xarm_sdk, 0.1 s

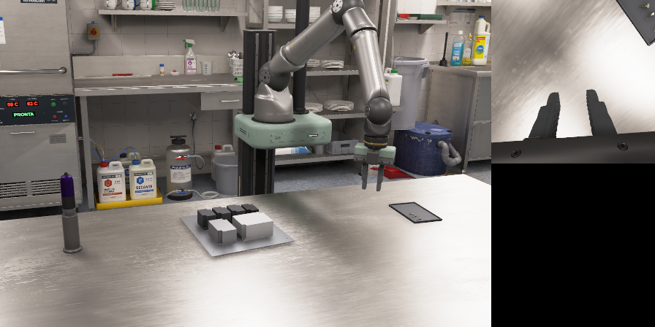R 551 109 113, 0 0 -100, 66 75 0, 30. Base. Camera 1750 -704 595, -90 32 -29, 33 95 2
arm.set_servo_cartesian([551.0, 108.6, 112.8, -179.9, 0.1, 138.9])
arm.set_gripper_position(232)
base.move(0.0, 0.0, 0.0)

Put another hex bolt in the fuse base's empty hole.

arm.set_servo_cartesian([550.2, 108.4, 113.5, -180.0, 0.1, 139.0])
base.move(1.0, 55.3, 0.0)
